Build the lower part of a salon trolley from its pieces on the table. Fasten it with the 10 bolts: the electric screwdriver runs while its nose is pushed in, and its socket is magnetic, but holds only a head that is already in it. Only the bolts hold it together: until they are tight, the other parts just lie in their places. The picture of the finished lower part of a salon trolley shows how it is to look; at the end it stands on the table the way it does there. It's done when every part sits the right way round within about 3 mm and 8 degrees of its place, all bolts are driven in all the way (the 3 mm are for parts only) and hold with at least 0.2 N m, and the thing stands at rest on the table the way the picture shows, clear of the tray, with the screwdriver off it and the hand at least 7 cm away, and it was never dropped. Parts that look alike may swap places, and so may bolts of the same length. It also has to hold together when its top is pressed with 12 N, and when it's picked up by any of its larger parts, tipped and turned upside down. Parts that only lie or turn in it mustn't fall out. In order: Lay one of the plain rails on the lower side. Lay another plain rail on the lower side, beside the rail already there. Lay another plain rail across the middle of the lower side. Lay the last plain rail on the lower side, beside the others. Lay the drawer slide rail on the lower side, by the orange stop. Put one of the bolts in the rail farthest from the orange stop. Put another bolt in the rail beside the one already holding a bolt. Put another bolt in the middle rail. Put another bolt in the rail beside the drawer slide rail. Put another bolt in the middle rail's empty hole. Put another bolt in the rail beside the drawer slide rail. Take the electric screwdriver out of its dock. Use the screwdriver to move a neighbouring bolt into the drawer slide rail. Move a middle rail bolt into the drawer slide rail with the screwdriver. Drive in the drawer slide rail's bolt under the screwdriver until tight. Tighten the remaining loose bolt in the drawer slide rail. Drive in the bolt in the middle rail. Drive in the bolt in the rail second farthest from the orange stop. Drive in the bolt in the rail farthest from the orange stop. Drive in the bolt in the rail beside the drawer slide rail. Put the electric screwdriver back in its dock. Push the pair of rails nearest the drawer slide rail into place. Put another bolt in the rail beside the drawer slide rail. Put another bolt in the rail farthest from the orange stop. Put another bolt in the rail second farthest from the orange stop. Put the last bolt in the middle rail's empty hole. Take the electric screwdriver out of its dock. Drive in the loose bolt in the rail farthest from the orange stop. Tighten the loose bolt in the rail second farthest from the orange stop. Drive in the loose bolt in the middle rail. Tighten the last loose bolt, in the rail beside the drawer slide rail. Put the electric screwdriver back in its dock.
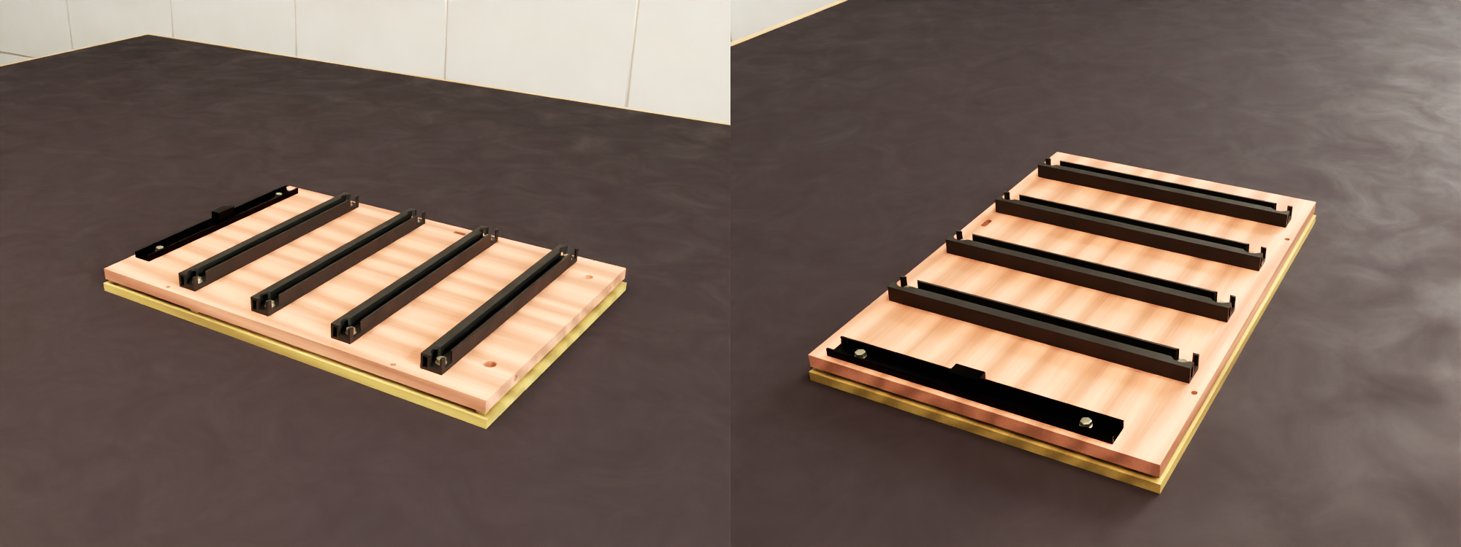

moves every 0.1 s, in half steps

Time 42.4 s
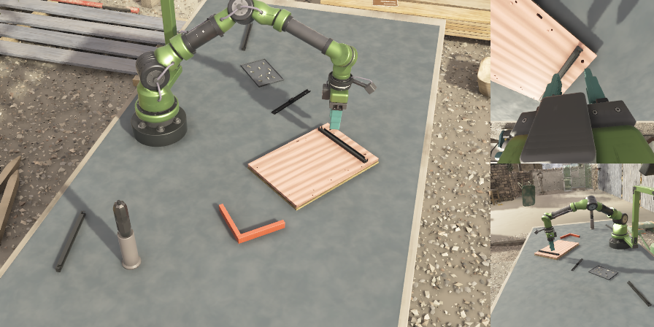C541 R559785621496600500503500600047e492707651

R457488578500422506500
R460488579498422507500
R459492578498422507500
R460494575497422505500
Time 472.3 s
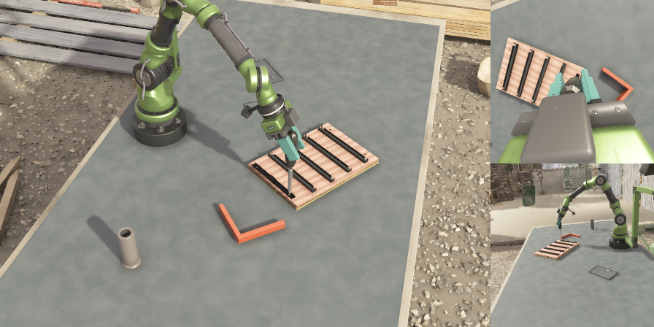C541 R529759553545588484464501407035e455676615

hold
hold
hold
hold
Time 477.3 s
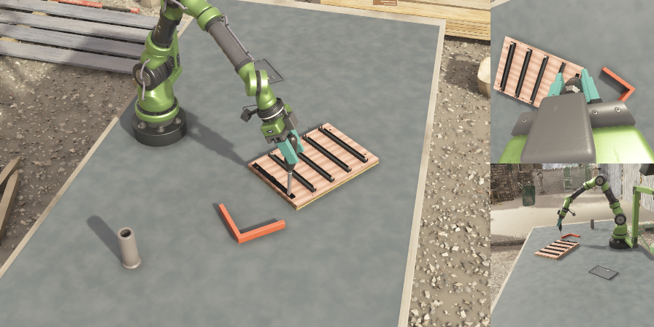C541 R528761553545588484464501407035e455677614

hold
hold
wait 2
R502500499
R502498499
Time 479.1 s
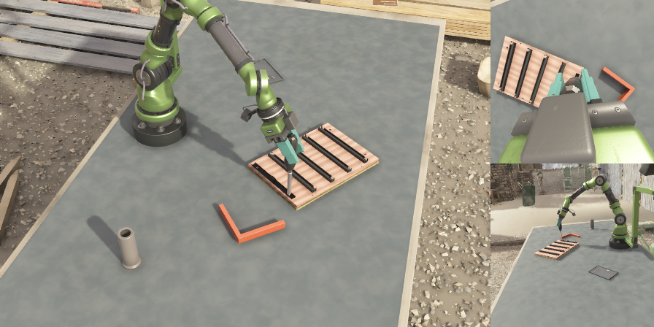C541 R528761553545588484464501407035e455677614

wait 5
R500500500
R500498500
R502498499
R504500499
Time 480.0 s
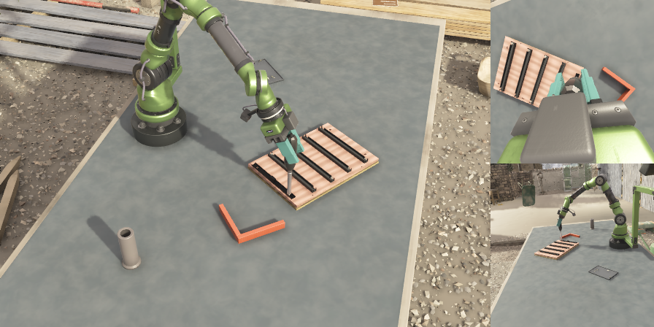C541 R528761553545588484464501407035e455677614

hold
R501500497
R499500496
hold
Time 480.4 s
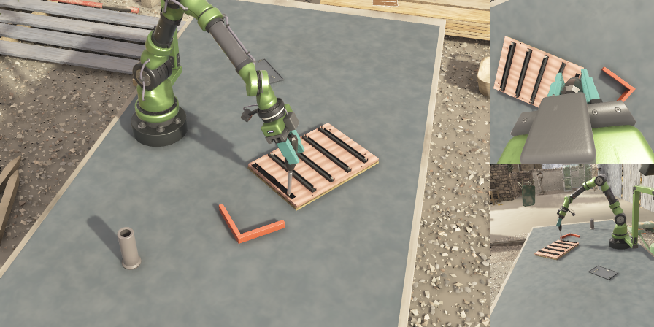C541 R528761553544588484464501407035e456677614

R497500499
R496500499
R498500501
hold
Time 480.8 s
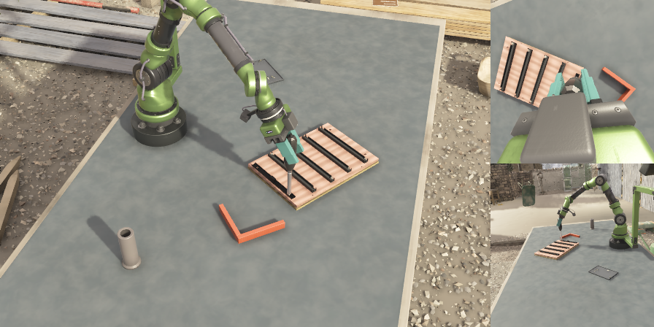C541 R528761553545588484464502407035e455677614

hold
R501502497
hold
hold
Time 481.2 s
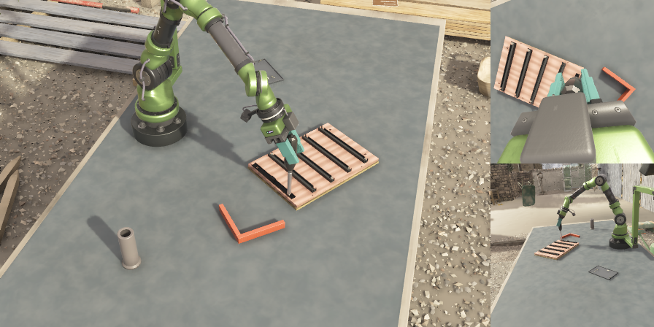C541 R528761553545588484464502407035e455677614

hold
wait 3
R500500500
R499500503
R497500503
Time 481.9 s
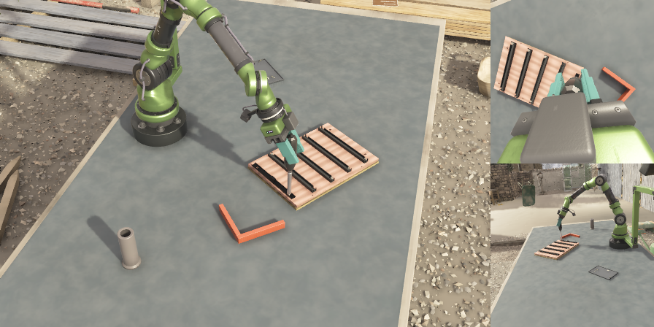C541 R528761553545588484464501407035e455677614

R499500504
hold
R501500504
R503500503
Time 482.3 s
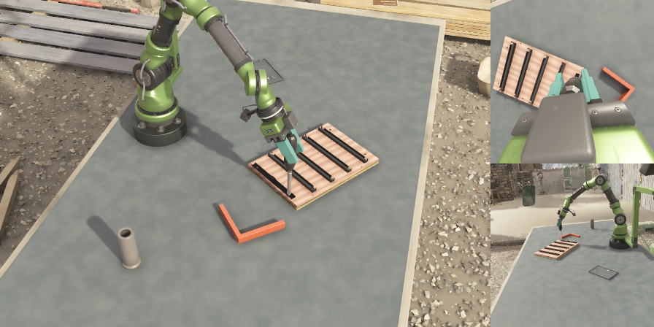C541 R528761554545588483464500407035e455676615

R503500501
R502500499
R499500498
hold
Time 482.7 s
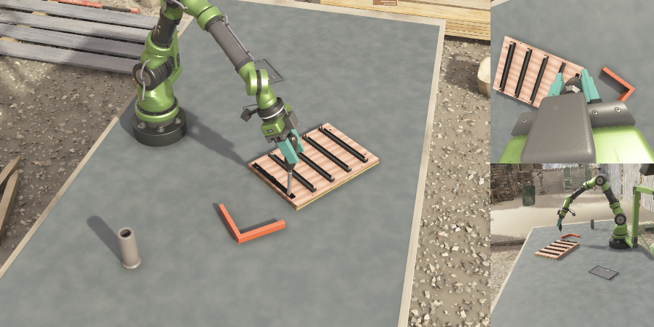C541 R528761553545588483464500407035e455677615

R497500499
R498502501
hold
hold
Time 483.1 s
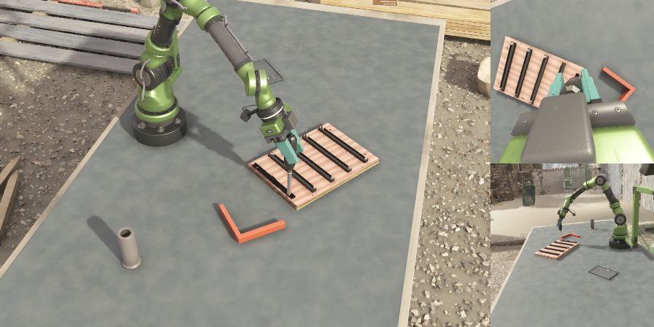C541 R528761553545588483464501407035e455676615

hold
hold
hold
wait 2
R499500498
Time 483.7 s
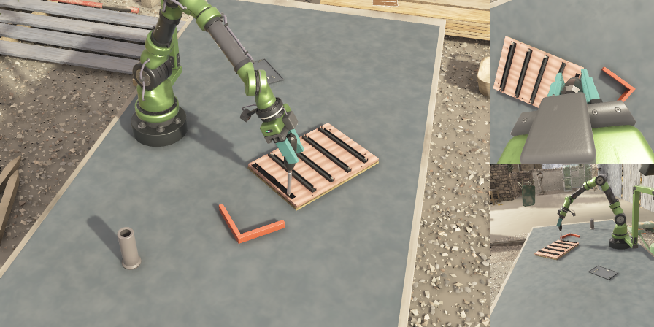C541 R528761553545588483464501407035e455676615

hold
R499500496
hold
R497500497
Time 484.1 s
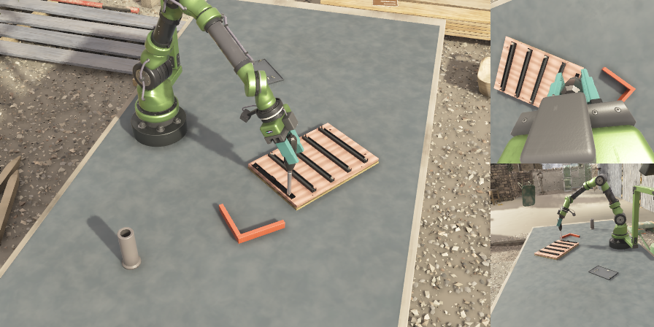C541 R528761553545588484464502407035e455677614

R496500499
R496500501
R499500503
R501500502
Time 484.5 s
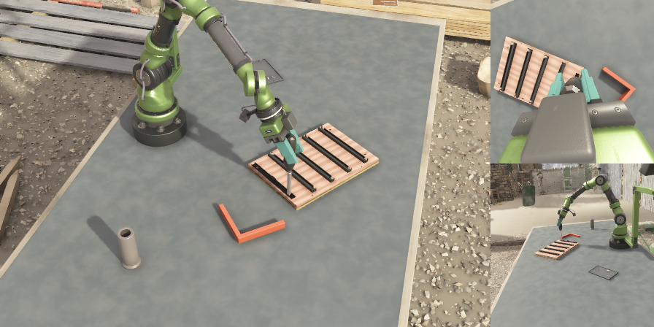C541 R528761553546588484464501407035e455676614

R503500501
hold
hold
R498502501
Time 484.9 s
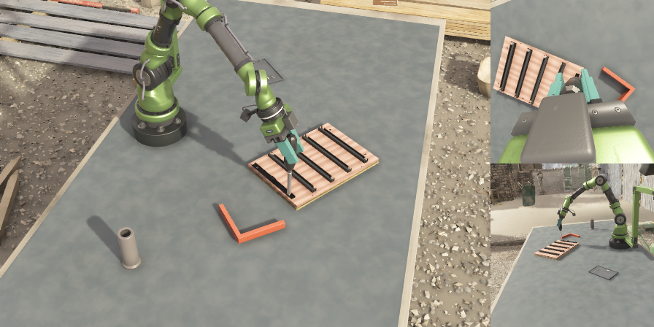C541 R528761553545588484464501407035e455676614

hold
hold
hold
hold
hold
